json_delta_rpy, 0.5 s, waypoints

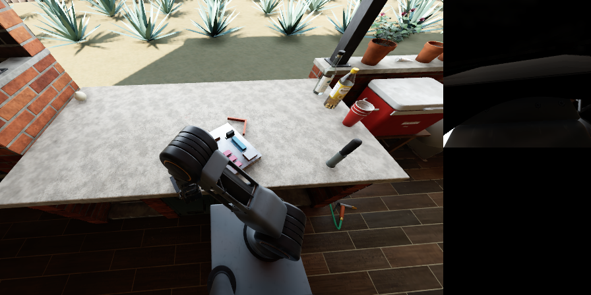R 379 335 25, 81 34 -47, -39 92 0, 12. Base. Head -4 54. Camera 13 162 716, 59 -4 -81, -7 -100 0

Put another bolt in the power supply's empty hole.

{"arm": {"position": {"x": 0.2, "y": 0.1, "z": -0.1}, "rotation": {"roll": -0.1, "pitch": 0.1, "yaw": 0.0}, "grip": 0.00}, "head": {"pan": -0.1, "tilt": 0.0}}
